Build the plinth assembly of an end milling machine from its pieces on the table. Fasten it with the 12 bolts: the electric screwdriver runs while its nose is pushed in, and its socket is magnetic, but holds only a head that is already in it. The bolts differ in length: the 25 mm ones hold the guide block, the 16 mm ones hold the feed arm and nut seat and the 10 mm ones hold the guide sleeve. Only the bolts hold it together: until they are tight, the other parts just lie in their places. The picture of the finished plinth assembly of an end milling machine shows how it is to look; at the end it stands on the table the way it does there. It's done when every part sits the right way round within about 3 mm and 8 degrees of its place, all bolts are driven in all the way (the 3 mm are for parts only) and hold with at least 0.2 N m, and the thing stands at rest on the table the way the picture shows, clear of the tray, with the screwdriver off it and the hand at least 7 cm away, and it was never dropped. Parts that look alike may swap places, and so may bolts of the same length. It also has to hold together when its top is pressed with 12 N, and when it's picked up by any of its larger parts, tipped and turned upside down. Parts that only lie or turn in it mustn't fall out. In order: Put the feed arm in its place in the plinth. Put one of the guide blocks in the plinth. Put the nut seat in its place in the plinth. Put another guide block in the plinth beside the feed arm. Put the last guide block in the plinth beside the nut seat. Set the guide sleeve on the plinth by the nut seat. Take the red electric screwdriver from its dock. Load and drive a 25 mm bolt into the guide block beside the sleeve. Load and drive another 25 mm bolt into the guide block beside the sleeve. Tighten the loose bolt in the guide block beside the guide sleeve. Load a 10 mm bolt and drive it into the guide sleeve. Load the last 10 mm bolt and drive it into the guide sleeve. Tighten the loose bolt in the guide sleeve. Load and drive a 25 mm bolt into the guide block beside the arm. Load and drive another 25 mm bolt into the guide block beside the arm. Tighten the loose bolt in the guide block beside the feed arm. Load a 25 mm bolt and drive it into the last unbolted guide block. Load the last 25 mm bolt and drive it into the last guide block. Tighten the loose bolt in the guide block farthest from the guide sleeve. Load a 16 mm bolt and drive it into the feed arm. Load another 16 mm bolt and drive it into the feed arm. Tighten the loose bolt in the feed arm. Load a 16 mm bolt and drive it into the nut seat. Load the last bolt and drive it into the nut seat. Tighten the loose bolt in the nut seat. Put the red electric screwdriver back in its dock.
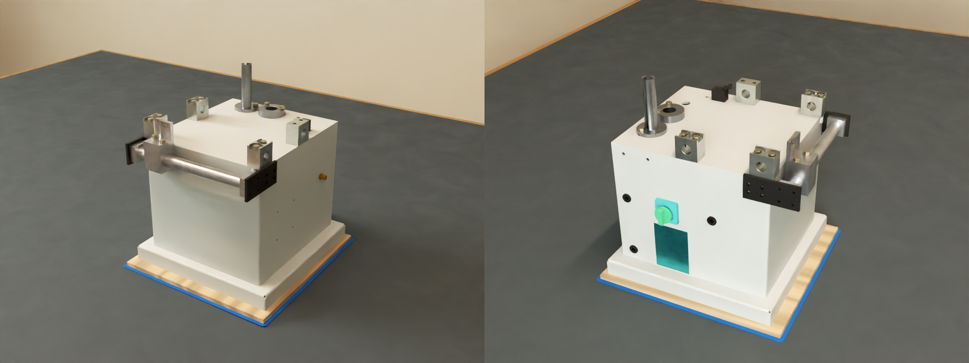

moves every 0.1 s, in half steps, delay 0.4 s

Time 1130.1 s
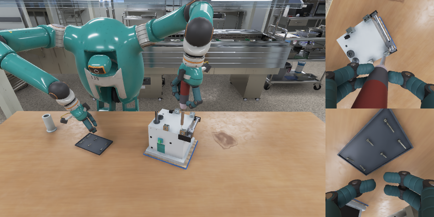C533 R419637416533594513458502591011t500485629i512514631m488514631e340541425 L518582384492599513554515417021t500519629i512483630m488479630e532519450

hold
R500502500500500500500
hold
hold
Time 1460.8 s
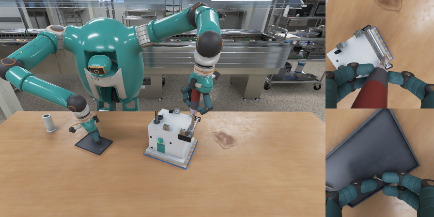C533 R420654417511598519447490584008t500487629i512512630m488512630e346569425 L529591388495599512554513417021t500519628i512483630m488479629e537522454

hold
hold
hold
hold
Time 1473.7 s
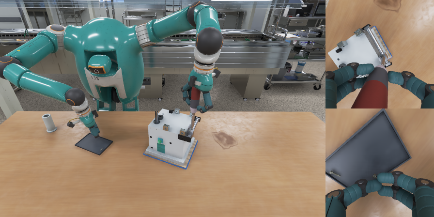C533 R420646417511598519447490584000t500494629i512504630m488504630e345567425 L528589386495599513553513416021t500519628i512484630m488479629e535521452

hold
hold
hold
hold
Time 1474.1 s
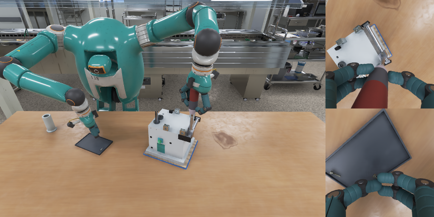C533 R420646417511598519447490584000t500494629i512504630m488504630e345567425 L527589385495599513553513416021t500519628i512484630m488479629e534521451

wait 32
Li500510495
hold
hold
hold
hold
hold
hold
hold
hold
hold
hold
hold
hold
hold
hold
L498498501
L497500502498500501500
hold
L500502500
hold
L500502500
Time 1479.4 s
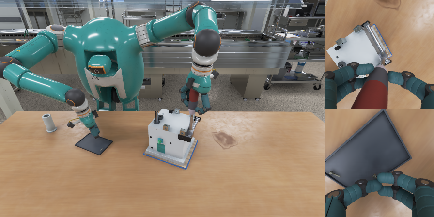C533 R420647417511598519447490584000t500494629i512504630m488504630e345567425 L527589385495599513553513416021t500519629i512483630m488479629e534521452

hold
L500500500
L500502500
L500504500
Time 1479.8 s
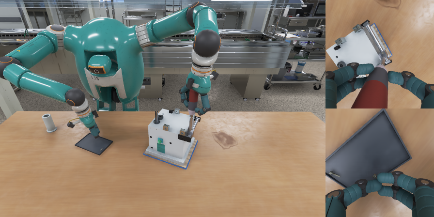C533 R420647417511598519447490584000t500494629i512504630m488504630e345567425 L527590385495599512553513416021t500519628i512483630m488479629e535521452

L500504500
L500506500
L500508500
L501508502
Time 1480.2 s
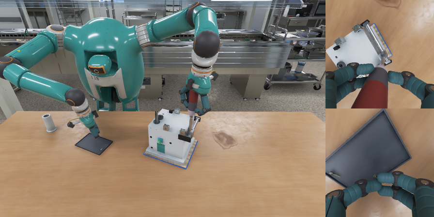C533 R420647417511598519447490584000t500494629i512504630m488504630e345567425 L527590385495599512553513416021t500519628i512483630m488479629e535521452

L501508502
L501508502
hold
L501508502
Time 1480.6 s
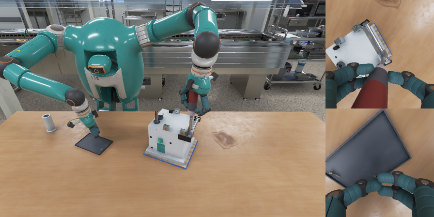C533 R420647417511598519447490584000t500494629i512504630m488504630e345567425 L527591385495599512553513416021t500519628i512483630m488479629e535522452

hold
L501508502
L501510502
L501510502
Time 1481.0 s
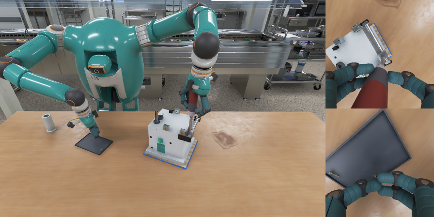C533 R420647417511598519447490584000t500494629i512504630m488504630e345567425 L527591385495599512553513416021t500519628i512483630m488479629e535522452

L501510502
hold
hold
hold
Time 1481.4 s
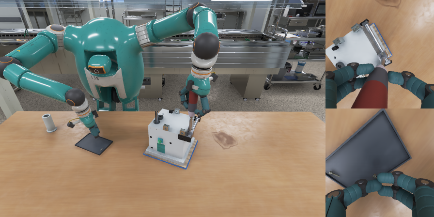C533 R420647417511598519447490584000t500494629i512504630m488504630e345567425 L527591385495599512553513416021t500519628i512483630m488479629e535522452

hold
hold
L500508500
hold
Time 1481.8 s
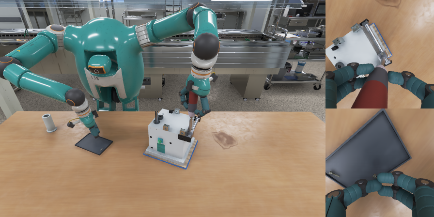C533 R420647417511598519447490584000t500494629i512504630m488504630e345567425 L527592385495599512553513416021t500519628i512483630m488479629e535522452

hold
L501510502
Li500511495
hold
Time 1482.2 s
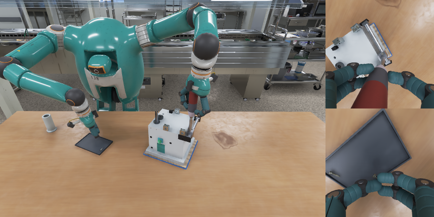C533 R420647417511598519447490584000t500494629i512504630m488504630e345567425 L526592385495599512553513416021t500519628i512483630m488479629e535522452

L501510502
hold
hold
hold
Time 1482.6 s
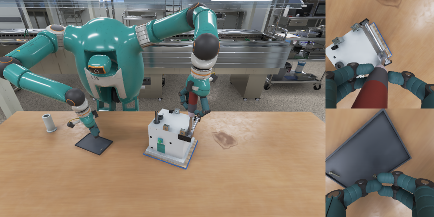C533 R420647417511598519447490584000t500494629i512504630m488504630e345567425 L526592385495599512553513416021t500519628i512483630m488479629e535522452

hold
hold
hold
hold
